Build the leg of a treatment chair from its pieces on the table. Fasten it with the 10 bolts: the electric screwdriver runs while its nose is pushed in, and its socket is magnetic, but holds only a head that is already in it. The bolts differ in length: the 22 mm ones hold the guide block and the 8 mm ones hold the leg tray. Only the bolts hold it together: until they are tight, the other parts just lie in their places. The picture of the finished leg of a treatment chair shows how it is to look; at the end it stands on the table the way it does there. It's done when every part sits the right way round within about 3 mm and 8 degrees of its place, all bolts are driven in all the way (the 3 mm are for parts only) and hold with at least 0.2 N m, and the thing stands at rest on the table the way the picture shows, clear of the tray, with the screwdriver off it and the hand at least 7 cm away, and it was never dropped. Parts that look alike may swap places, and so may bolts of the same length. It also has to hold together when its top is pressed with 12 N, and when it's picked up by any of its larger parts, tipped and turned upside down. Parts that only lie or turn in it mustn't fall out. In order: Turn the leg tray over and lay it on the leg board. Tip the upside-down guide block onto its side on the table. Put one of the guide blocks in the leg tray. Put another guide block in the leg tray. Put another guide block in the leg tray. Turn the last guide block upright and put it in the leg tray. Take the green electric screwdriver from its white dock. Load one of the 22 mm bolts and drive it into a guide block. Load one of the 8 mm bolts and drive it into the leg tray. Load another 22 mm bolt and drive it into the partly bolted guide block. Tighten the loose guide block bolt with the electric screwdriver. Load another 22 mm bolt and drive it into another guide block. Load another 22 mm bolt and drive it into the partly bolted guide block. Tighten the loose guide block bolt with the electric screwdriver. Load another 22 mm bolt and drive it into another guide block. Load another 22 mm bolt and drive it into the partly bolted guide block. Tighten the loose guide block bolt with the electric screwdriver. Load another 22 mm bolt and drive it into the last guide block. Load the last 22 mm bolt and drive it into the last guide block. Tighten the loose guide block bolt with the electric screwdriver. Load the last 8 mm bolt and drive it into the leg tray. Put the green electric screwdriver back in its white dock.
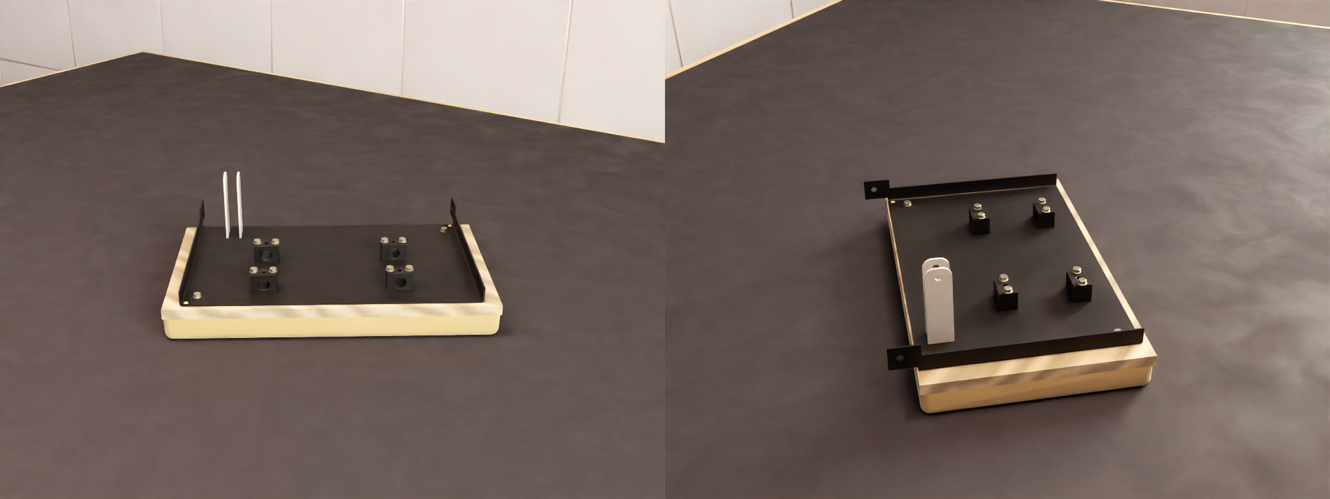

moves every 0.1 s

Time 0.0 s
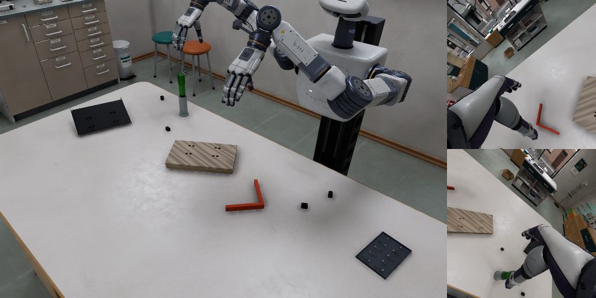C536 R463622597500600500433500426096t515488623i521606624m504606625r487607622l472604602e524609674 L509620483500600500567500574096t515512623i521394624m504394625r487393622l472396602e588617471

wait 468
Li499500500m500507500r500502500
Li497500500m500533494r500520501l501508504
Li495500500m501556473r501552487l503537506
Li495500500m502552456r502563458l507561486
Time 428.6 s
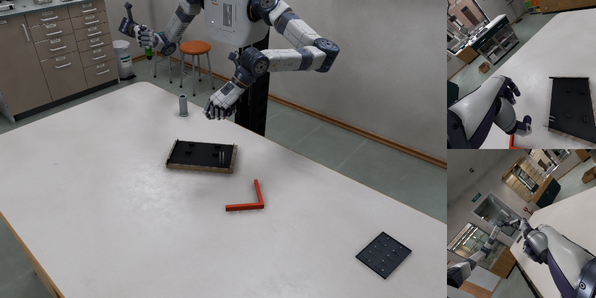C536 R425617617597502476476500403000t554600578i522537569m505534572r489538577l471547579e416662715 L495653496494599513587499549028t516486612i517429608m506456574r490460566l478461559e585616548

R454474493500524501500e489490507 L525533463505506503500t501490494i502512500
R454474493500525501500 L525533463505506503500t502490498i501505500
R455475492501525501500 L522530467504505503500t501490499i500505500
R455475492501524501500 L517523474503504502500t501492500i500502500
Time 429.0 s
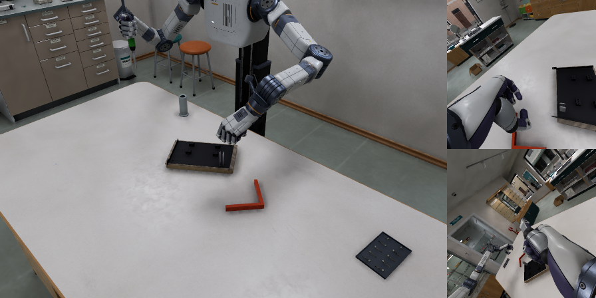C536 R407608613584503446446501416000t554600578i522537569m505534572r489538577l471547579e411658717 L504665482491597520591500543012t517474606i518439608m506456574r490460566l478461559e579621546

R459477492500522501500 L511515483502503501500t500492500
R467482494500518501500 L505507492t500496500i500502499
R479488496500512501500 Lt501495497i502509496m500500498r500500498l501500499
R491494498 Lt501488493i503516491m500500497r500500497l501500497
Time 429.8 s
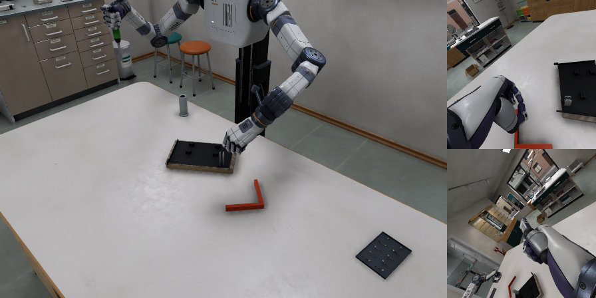C536 R392600610567504426426500433000t554600578i522537569m505534572r489538577l471547579e406653719 L507669478490597522592500540000t518462604i520448605m506457573r490460564l479461558e574623545

Lt500501501m500500501r500500501l500500501
B500503501
B500509503
B500519505
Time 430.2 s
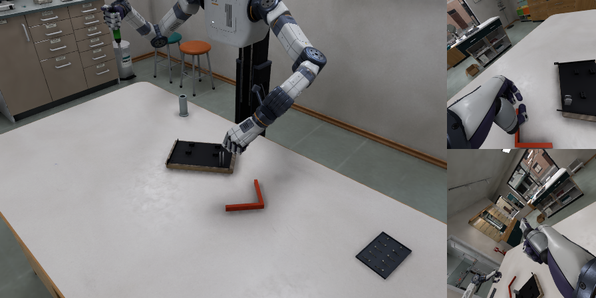C536 R393600609567504426426500433000t554600578i522537569m505534572r489538577l471547579e407653717 L508669477491597522591500540001t518465606i518441608m506456575r490460566l479461559e576623544

B500528507
R504499497 L503502498500500501500 B500538510
B501546513
B501553515
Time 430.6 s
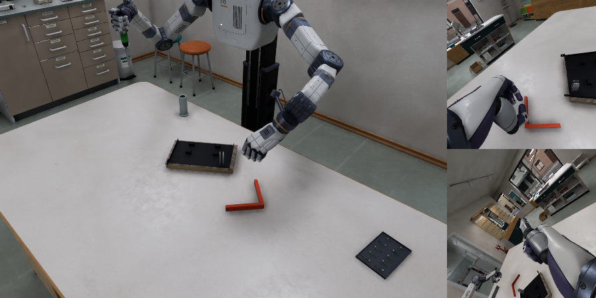C536 R404600597569504428428500431000t554600578i522537569m505534572r489538577l471547579e417653704 L522669469490597522590500543001t518465606i518441608m506456575r490460566l479461559e591623536

B501558516
B503563517
B504567518
B505569519
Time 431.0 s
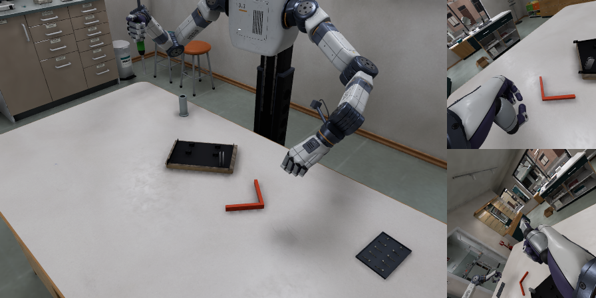C536 R429600571573504432432500427000t554600578i522537569m505534572r489538577l471547579e434653680 L555669449488597521588500548001t518465606i518441608m506456575r490460566l479461559e616623521

B506570520
B506569519
B507568519
B509565518
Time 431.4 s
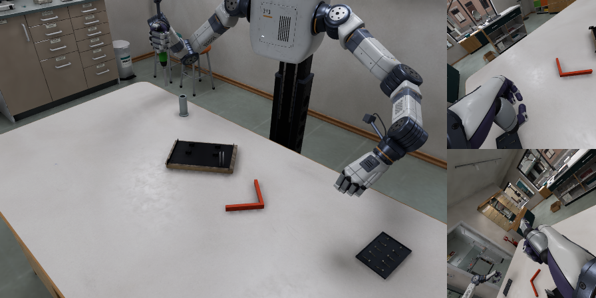C536 R453600547576504436436500424000t554600578i522537569m505534572r489538577l471547579e454653653 L584669431487597520585500552001t518465606i518441608m506456575r490460566l479461559e645623505

B509560517
B508554515
B508547513
B507540511
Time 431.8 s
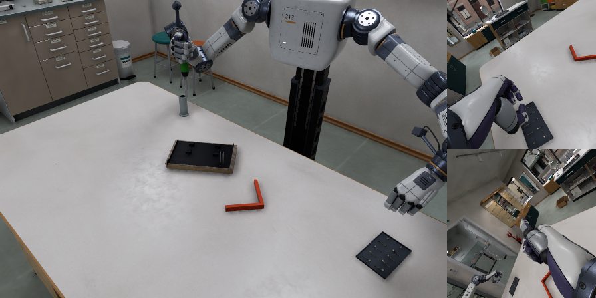C536 R478600521580504440440500420000t554600578i522537569m505534572r489538577l471547579e471653632 L615669413486597520583501556001t518465606i518441608m506456575r490460566l479461559e668623493

B506532509
B505523506
B503513504
hold
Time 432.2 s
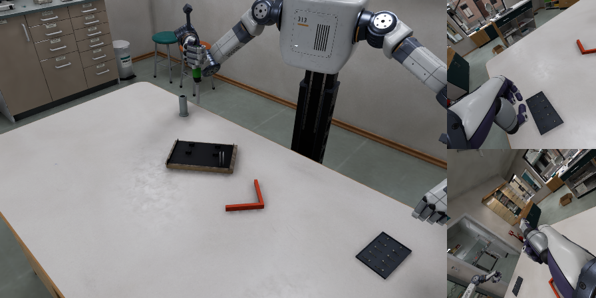C536 R488600512581504441441500419000t554600578i522537569m505534572r489538577l471547579e478653622 L627670406485597520581501558001t518465606i518441608m506456575r490460566l479461559e678623487

hold
hold
hold
hold
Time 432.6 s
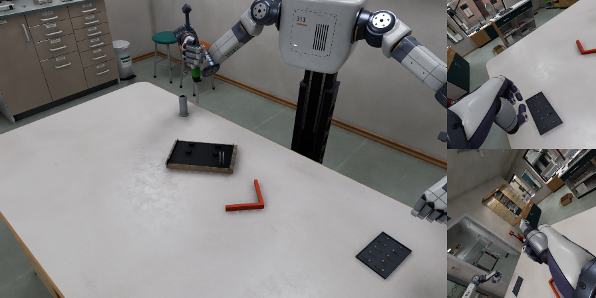C536 R486600513581504441441500419000t554600578i522537569m505534572r489538577l471547579e478653622 L626669407486597519581500558001t518465606i518441608m506456575r490460566l479461559e678623487

hold
hold
hold
hold
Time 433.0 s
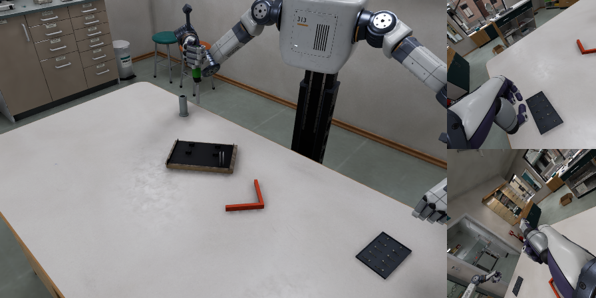C536 R487600512581504441441500419000t554600578i522537569m505534572r489538577l471547579e478653622 L626669407486597519581500558001t518465606i518441608m506456575r490460566l479461559e678623487

hold
hold
hold
R500504500 L500504500
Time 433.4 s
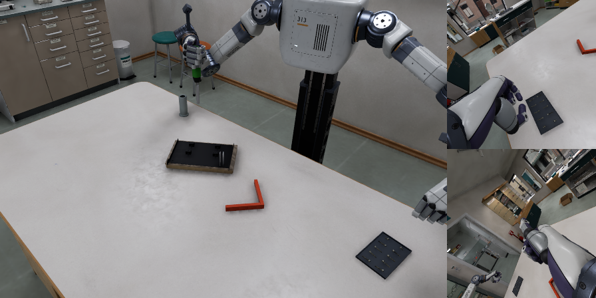C536 R487600512581504441441500419000t554600578i522537569m505534572r489538577l471547579e478653622 L627669407486597519581500558001t518465606i518441608m506456575r490460566l479461559e678623487

R500512501e500512500 L500512500e500512500
R500521500e499522500 L500521500e500522500
R500527500e497529499 L500528500e501530500
R500528499e497530499 L500529500e501531500
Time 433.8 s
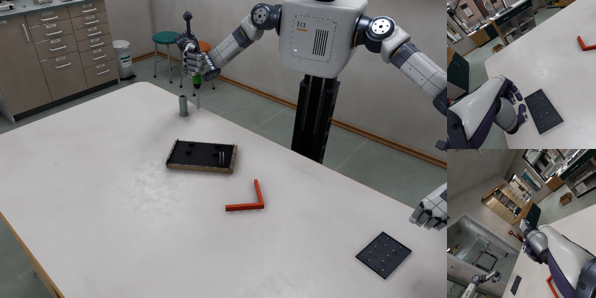C536 R487607512581504441441500419000t554600578i522537569m505534572r489538577l471547579e479659622 L627676407486597519581500558001t518465606i518441608m506456575r490460566l479461559e678630487

R500528500e497530500 L500529500e502530500
R501523501e496526500 L500523500e502525499
R501515501e495518500 L500515500
hold
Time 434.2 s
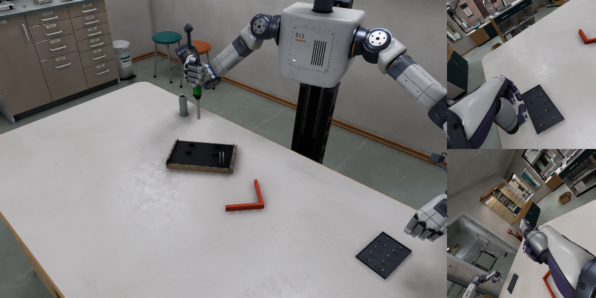C536 R487617512581504441441500419000t554600578i522537569m505534572r489538577l471547579e479669622 L626686407486597519581500558001t518465606i518441608m506456575r490460566l479461559e678640487

hold
hold
hold
hold
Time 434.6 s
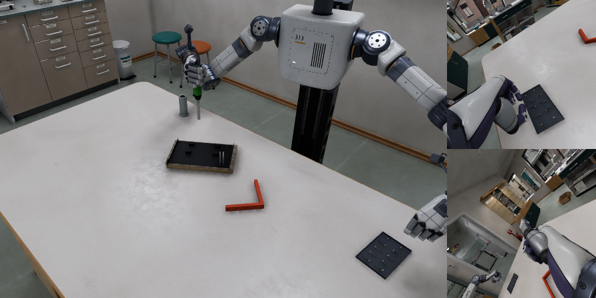C536 R487617512581504441441500419000t554600578i522537569m505534572r489538577l471547579e478670622 L627686407486597519581500558001t518465606i518441608m506456575r490460566l479461559e678640487

hold
hold
hold
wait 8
R501500499 L501506500
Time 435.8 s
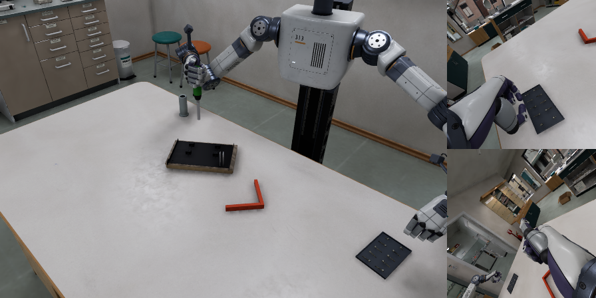C536 R487617512581504441441500419000t554600578i522537569m505534572r489538577l471547579e478670622 L626686407486597519581500558001t518465606i518441608m506456575r490460566l479461559e678640487

R501500498 L501515500
R501500498 L502526500
R501499499 L502534499
L502537499500499499500
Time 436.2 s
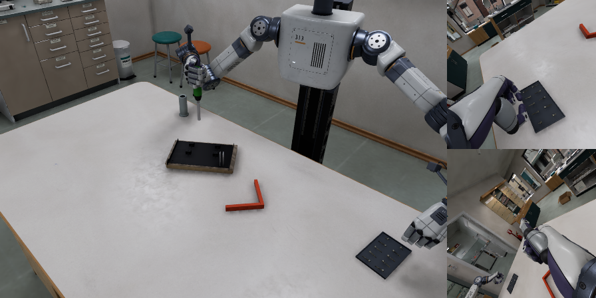C536 R487617512581504441441500419000t554600578i522537569m505534572r489538577l471547579e478670621 L627693407486597520581500558001t518465606i518441608m506456575r490460566l479461559e676643487

L501534500
L500526500
L500519500500500500500
L501511500
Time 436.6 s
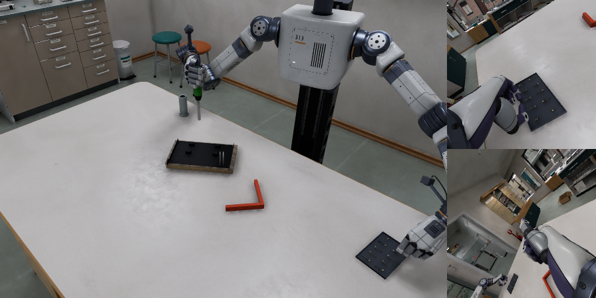C536 R487617512581504441441500419000t554600578i522537569m505534572r489538577l471547579e478670621 L627706407486597520581500559001t518465606i518441608m506456575r490460566l479461559e673647487

hold
hold
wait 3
L500500500
hold
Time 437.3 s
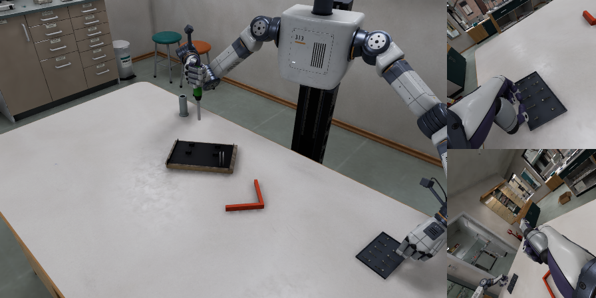C536 R487617512581504441441500419000t554600578i522537569m505534572r489538577l471547579e478670621 L628707407486597520581500559001t518465606i518441608m506456575r490460566l479461559e672648487

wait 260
L500502501
L499505502500501500500
L498511504e500501501
L497516506500501500500
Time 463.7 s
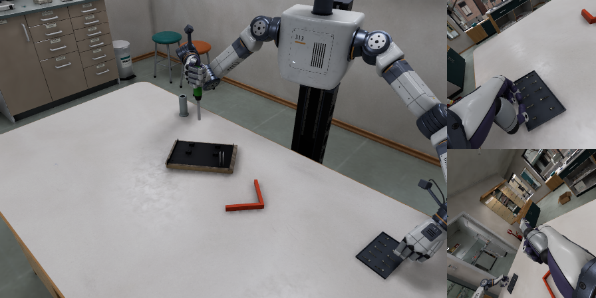C536 R487617512581504441441500419000t554600578i522537569m505534572r489538577l471547579e478670621 L627710408486597520582500558001t518465606i518441608m506456575r490460566l479461559e672648487

L498517506500501500500
L498514504
L499511502
L500508501
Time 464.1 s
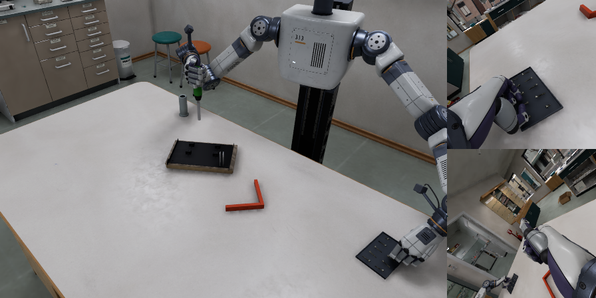C536 R487617512581504441441500419000t554600578i522537569m505534572r489538577l471547579e478670621 L626715409486597520582500557001t518465606i518441608m506456575r490460566l479461559e671650488

L500505501
L500503501
L500502500
hold
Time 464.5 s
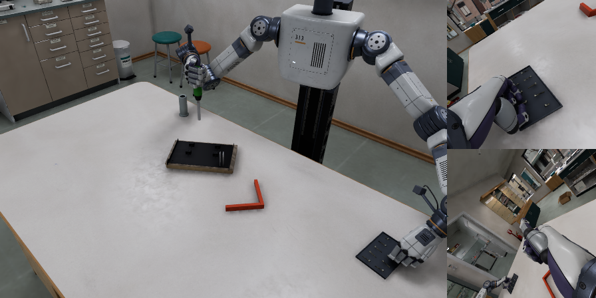C536 R487617512581504441441500419000t554600578i522537569m505534572r489538577l471547579e478670621 L626716409486597520582500557001t518465606i518441608m506456575r490460566l479461559e671651488

hold
hold
hold
hold
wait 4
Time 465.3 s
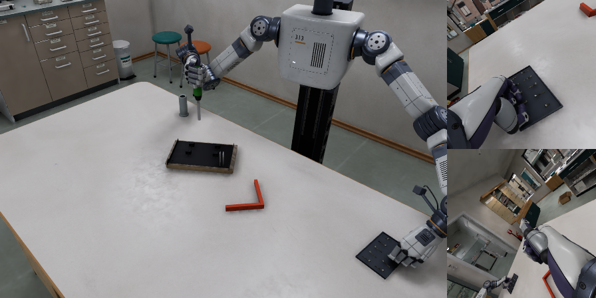C536 R487617512581504441441500419000t554600578i522537569m505534572r489538577l471547579e478670621 L626716409486597520582500557001t518465606i518441608m506456575r490460566l479461559e670651488

hold
hold
hold
hold
Li500501500
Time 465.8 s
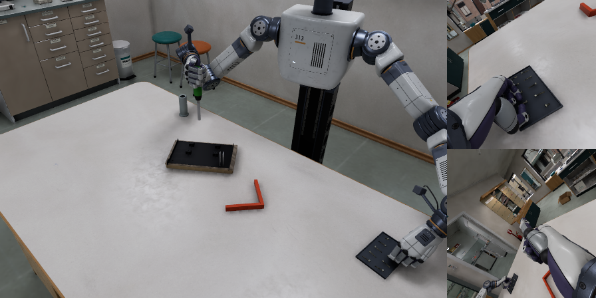C536 R487617512581504441441500419000t554600578i522537569m505534572r489538577l471547579e478670621 L626716409486597520582500557001t518465606i518441608m506456575r490460566l479461559e670651488

hold
hold
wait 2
Li500500499
hold
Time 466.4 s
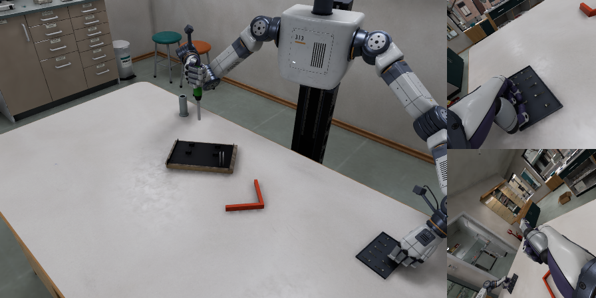C536 R487617512581504441441500419000t554600578i522537569m505534572r489538577l471547579e478670621 L626716409486597520582500557000t518465606i518442608m506456575r490460566l479461559e670651488

Li500499500
hold
hold
hold
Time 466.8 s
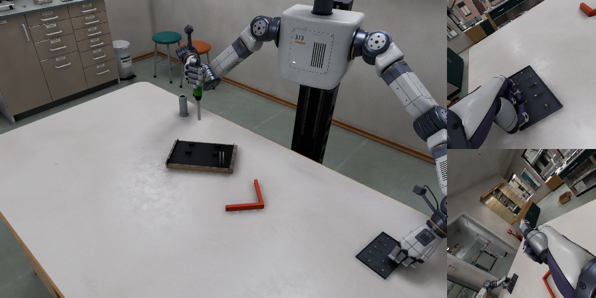C536 R487617512581504441441500419000t554600578i522537569m505534572r489538577l471547579e478670621 L626716409486597520582500557001t518465606i518441608m506456575r490460566l479461559e670651488

hold
hold
hold
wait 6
Li499500501
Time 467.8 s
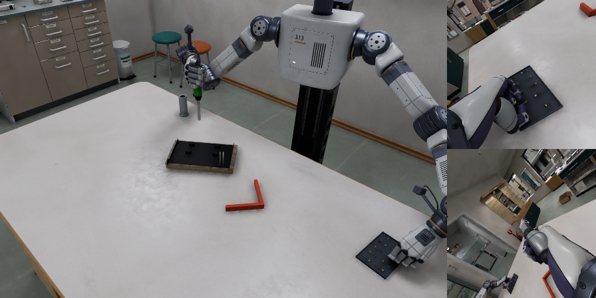C536 R487617512581504441441500419000t554600578i522537569m505534572r489538577l471547579e478670621 L626716409486597520582500557001t518465606i518441608m506456575r490460566l479461559e670651488

hold
hold
hold
L501501501
L501502501
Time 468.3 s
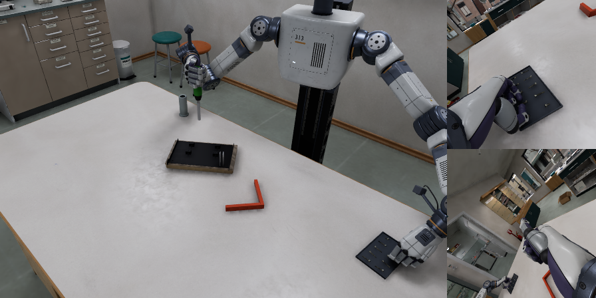C536 R487617512581504441441500419000t554600578i522537569m505534572r489538577l471547579e478670621 L626716409486597520582500557001t518465606i518441608m506456575r490460566l479461559e671651488

hold
Lt500496500i501506500
hold
Li501506499
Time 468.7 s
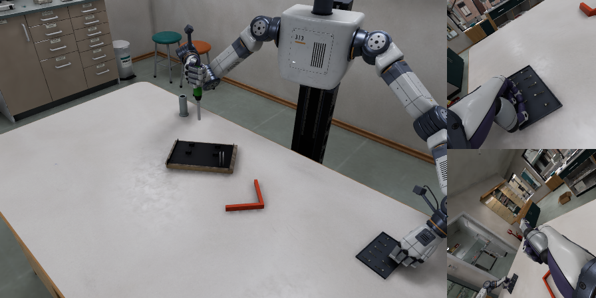C536 R487617512581504441441500419000t554600578i522537569m505534572r489538577l471547579e478670621 L626716409486597520582500557000t518462606i519445609m506457575r490460566l479461559e671651488

Lt500498500i501504499
L500501500t500497500
Lt500501499i500501499
L500502500t500499498i500503498m500500498r500499499l500500499
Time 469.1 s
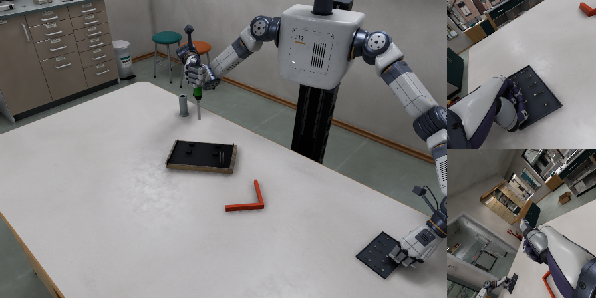C536 R487617512581504441441500419000t554600578i522537569m505534572r489538577l471547579e478670621 L626716409486597520582500557000t518461606i519448608m506457575r490460566l479461559e670651488

Lt500498498m500500497r500500497l500500497
Li500504498m500500497
Lt501496498i501504498m500500497r500500497
Lt501495498m500500497r500500497l501499498
